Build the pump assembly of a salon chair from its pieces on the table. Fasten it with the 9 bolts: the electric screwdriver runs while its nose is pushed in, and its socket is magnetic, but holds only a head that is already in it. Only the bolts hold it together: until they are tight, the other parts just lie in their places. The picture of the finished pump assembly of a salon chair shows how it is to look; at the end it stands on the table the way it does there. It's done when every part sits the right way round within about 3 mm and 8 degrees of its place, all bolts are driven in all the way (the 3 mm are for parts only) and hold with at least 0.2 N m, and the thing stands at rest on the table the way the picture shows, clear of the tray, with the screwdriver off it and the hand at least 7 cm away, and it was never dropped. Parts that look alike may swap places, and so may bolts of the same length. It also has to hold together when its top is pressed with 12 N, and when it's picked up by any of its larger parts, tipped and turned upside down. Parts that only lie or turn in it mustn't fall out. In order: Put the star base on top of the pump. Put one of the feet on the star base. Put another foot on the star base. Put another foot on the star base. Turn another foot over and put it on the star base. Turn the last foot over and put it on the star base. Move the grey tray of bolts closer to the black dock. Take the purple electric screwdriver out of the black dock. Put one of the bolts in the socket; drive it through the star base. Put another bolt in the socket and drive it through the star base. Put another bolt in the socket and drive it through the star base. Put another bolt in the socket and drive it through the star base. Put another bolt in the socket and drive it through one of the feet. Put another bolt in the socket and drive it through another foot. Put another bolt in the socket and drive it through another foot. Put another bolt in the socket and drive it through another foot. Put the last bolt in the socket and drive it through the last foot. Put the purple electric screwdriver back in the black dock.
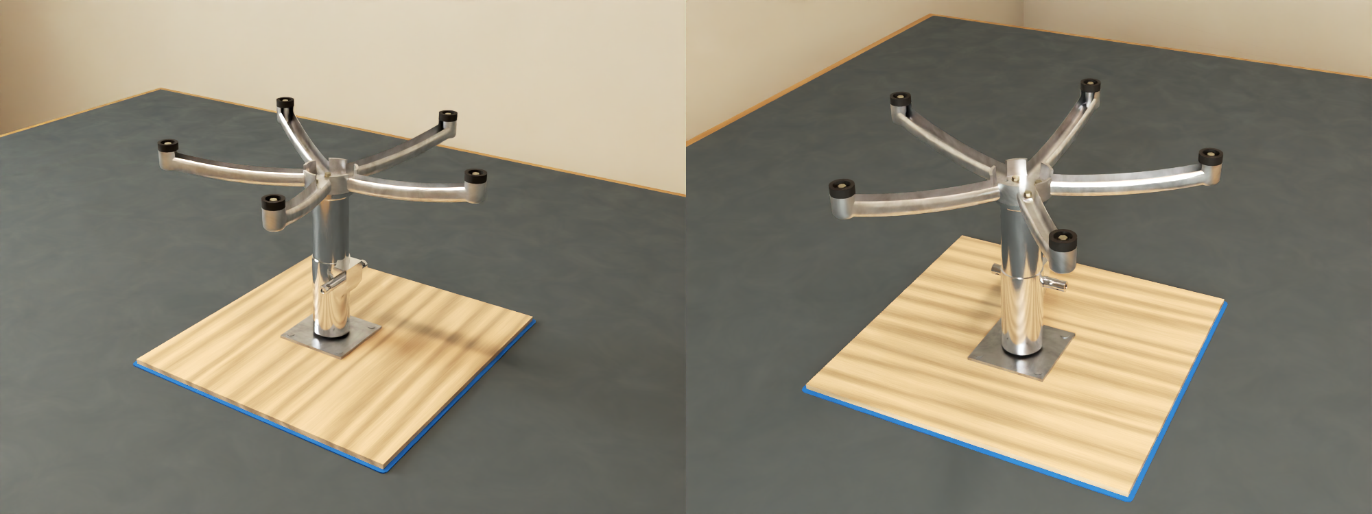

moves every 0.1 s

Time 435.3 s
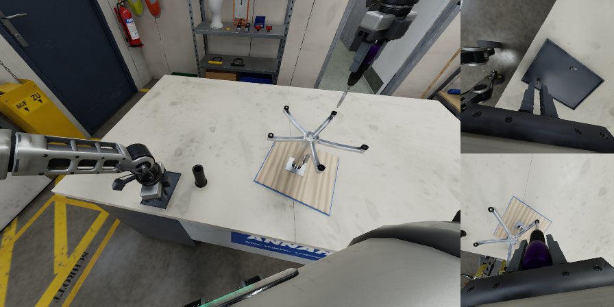C550 R600555377500600501595500531037e606513306 L448638314500600500484500599012e410535276 E482550

R499509499 L492509498e492514493
R499508499 L494509499
R500506500 L497507500e497510496
R500505500 L500506500
R500504499 L500505499e499508497
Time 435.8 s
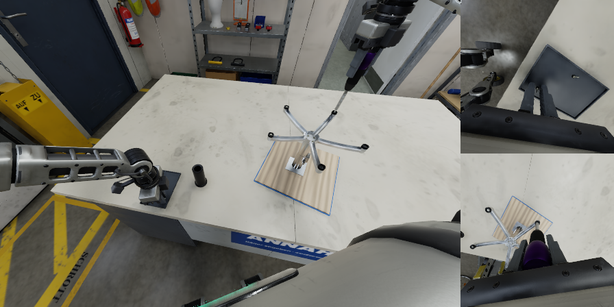C550 R600559377500600500595500531037e607515306 L446642314500600500484500599012e408540274 E482550

R500502499
R500501500
R499502500
L500501500500500500488
hold
